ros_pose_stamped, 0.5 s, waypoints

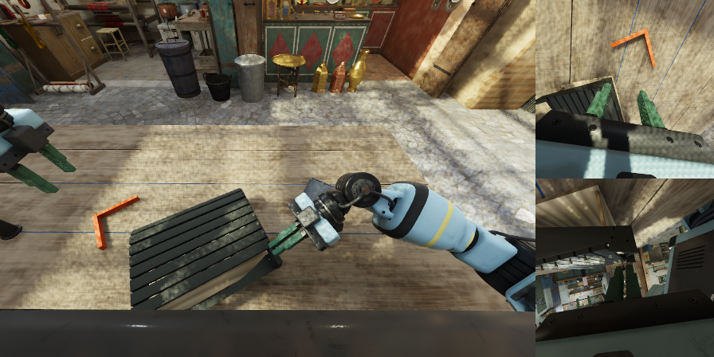R 328 -19 145, -41 78 -47, -89 -46 0, 6. L 434 437 256, 0 0 -100, 100 6 0, 46. Base. Head 0 50. Camera 194 0 539, 64 0 -77, 0 -100 0
right_pose: {position: {x: 0.3284, y: -0.0193, z: 0.1454}, orientation: {x: -0.732, y: 0.444, z: 0.443, w: 0.267}}
right_gripper: {position: 0.0062}
left_pose: {position: {x: 0.4337, y: 0.4375, z: 0.2564}, orientation: {x: 0.685, y: 0.728, z: 0.001, w: 0.001}}
left_gripper: {position: 0.0457}
base: {forward: 0.0000, left: 0.0000, turn_left: 0.000}
head: {pan: 0.002, tilt: 0.874}

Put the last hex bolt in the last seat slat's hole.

right_pose: {position: {x: 0.3450, y: -0.0079, z: 0.1422}, orientation: {x: -0.732, y: 0.444, z: 0.443, w: 0.267}}
right_gripper: {position: 0.0002}
head: {pan: 0.000, tilt: 0.874}
